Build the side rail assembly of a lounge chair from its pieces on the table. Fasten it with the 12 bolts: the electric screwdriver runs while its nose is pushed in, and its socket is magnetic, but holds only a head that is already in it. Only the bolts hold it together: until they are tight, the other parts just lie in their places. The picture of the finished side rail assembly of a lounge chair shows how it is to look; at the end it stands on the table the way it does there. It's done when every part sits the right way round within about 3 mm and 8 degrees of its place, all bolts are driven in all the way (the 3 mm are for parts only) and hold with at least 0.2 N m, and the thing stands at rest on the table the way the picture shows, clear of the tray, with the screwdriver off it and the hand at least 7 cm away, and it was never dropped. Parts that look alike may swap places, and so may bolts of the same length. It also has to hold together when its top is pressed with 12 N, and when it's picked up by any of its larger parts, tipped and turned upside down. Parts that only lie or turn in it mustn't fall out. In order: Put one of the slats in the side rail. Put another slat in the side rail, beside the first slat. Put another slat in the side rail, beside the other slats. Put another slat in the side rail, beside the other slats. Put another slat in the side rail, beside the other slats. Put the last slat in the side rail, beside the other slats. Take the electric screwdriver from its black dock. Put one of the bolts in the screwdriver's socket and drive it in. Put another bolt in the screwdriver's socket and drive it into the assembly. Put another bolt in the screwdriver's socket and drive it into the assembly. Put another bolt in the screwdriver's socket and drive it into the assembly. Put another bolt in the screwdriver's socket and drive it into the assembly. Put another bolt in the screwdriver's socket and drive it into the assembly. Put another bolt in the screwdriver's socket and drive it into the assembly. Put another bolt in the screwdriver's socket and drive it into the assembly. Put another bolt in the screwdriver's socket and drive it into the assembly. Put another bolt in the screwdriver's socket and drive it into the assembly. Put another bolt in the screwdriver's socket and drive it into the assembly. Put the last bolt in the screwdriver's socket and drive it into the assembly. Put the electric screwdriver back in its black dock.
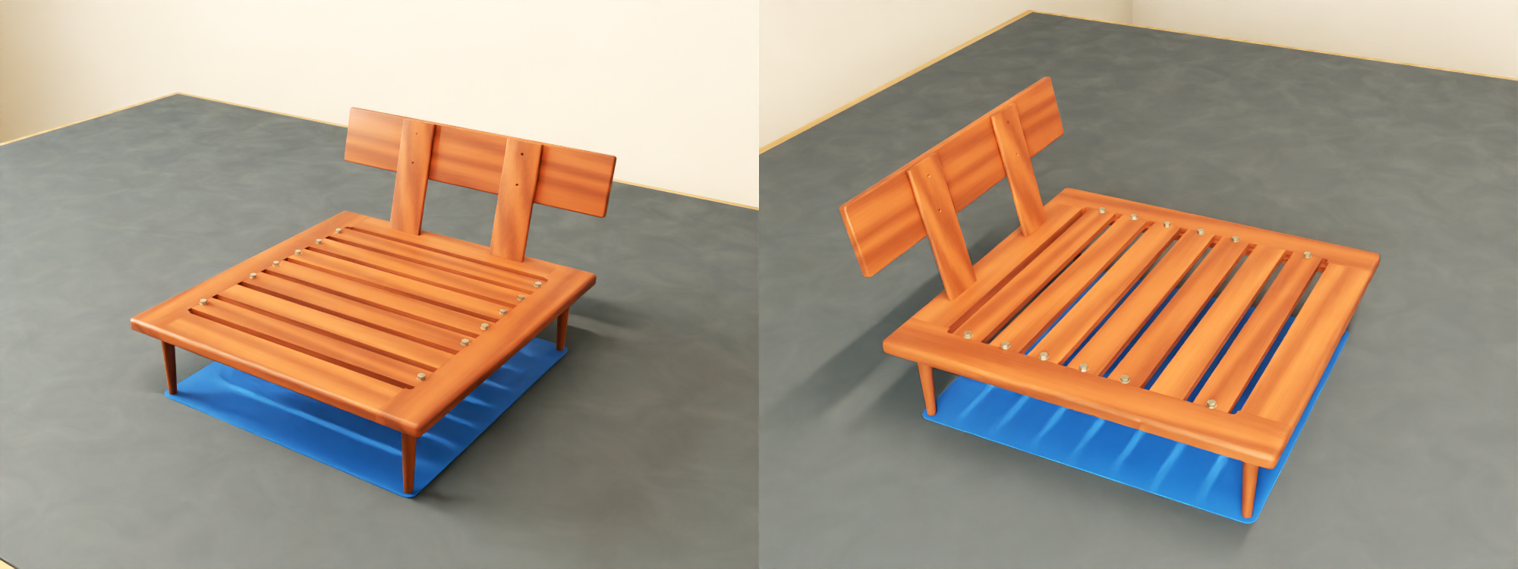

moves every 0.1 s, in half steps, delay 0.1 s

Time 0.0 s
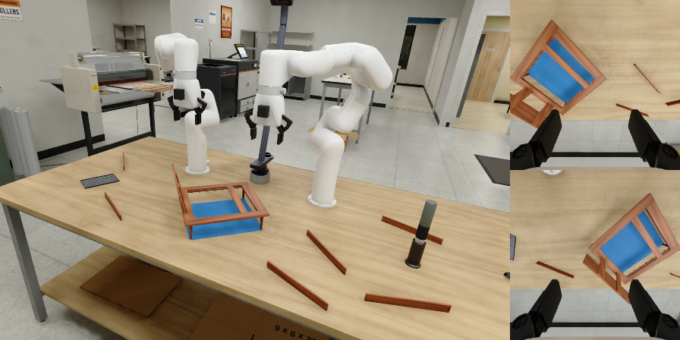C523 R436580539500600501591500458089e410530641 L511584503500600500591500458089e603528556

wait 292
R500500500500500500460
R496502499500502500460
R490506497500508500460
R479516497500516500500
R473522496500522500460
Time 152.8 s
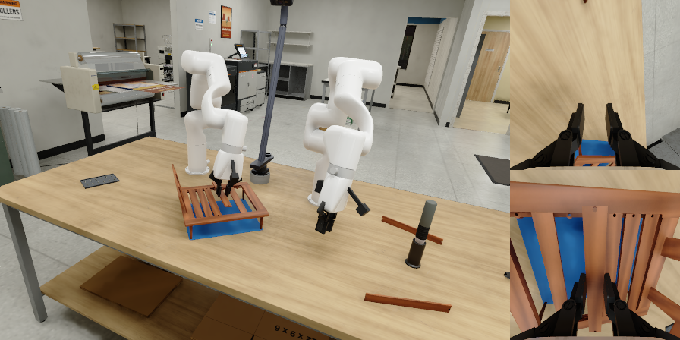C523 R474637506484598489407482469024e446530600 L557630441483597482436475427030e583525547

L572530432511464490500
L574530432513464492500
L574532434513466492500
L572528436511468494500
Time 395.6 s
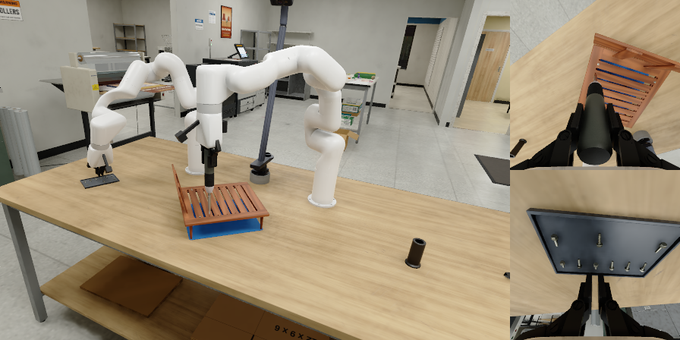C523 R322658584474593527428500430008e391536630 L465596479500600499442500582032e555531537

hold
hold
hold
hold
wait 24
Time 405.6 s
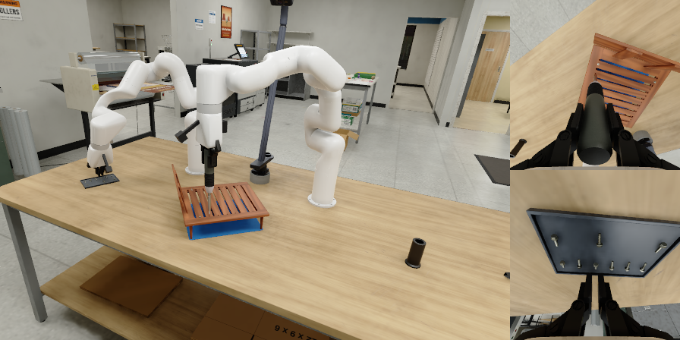C523 R322658584474593527428500430008e391536630 L465596479500600499442500582032e555531537

hold
R498502500
R498506500500502500500 L500500502
R498510502500504500500 L500502502
R498512502 L500504502
R498512502500502500500 L500506500
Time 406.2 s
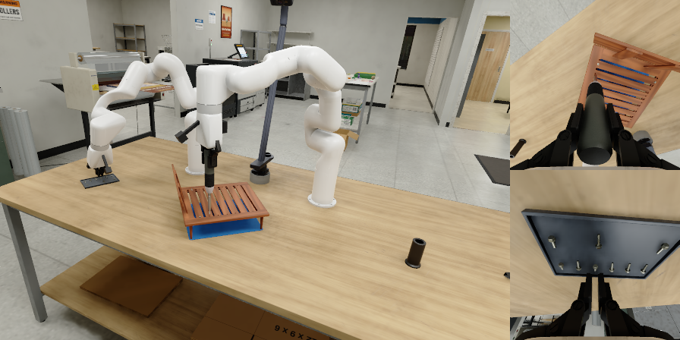C523 R321659584475593527427500431008e390537630 L465596480500600499442500582032e556531537

R500510500 L500506500
R500506500 L500504500
L500502500
R500502500 L500502500
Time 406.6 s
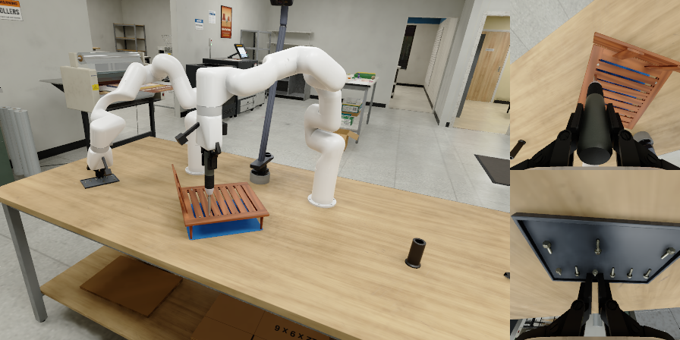C523 R321661584475593527427500432008e388538631 L465598480500600499442500582032e555531537

L500504498
L500504498
L500502500
hold
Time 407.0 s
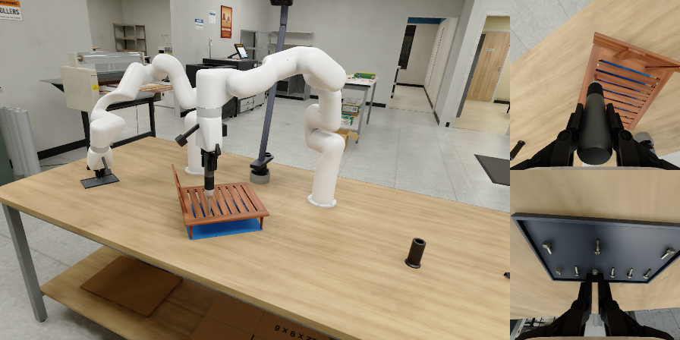C523 R321661584475593527427500432008e388538631 L465599479500600499442500582032e555531537

L500498502
hold
L500498500
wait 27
R500502500500500500495
L500500498
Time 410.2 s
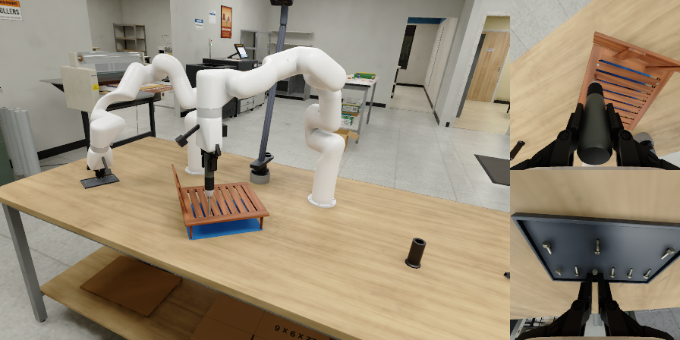C523 R321661584475593527427500432008e388538631 L465599480500600499442500582032e555531537

L498500498
L500502498
L500500498
L500500498
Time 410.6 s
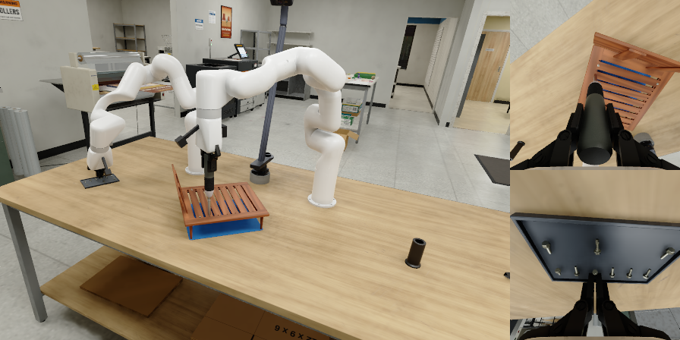C523 R321661584475593527427500432002e388538631 L465600479500600499442500582032e555531536

L498502500
L498500498
hold
L502500498
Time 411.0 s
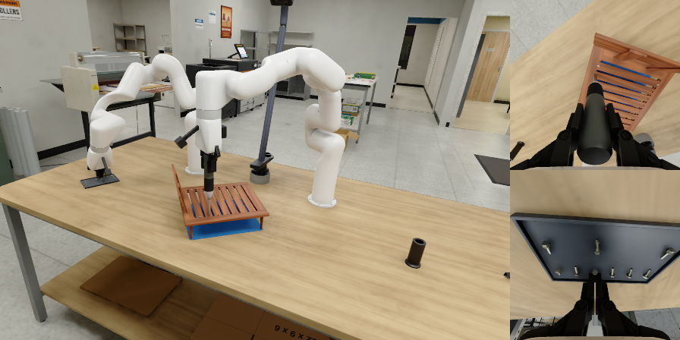C523 R321661584475593527427500432002e388538631 L465600479500600499442500582032e555531536

L506500499
L506500501
L504498503
L501498504
